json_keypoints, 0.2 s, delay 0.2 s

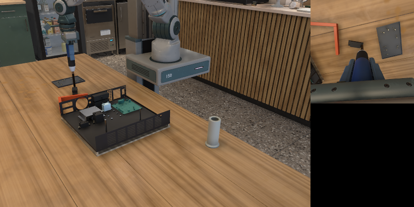R -121 -425 931, 0 0 -100, -99 14 0, 33. Base. Camera 1146 -868 1304, -72 54 -43, 59 81 0
{"arm": {"points": [-120.7, -424.5, 1051.3, -95.2, -428.2, 931.2, -147.3, -421.0, 931.4]}, "base": [0.0, 0.0, 0.000]}

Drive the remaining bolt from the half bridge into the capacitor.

{"arm": {"points": [-121.3, -426.8, 1050.1, -100.7, -429.8, 930.0, -142.9, -424.1, 930.2]}}
